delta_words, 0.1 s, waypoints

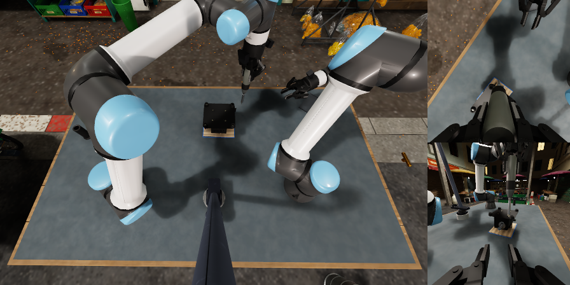R 381 675 600, -91 21 -36, -37 0 93, 30. L 143 509 557, 2 100 1, 60 -1 -80, 36. Camera 842, 0 90 43, 100 0 0

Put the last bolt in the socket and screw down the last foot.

R right 0 tipleft 1 L left 42 away 6 cw 7 close 9
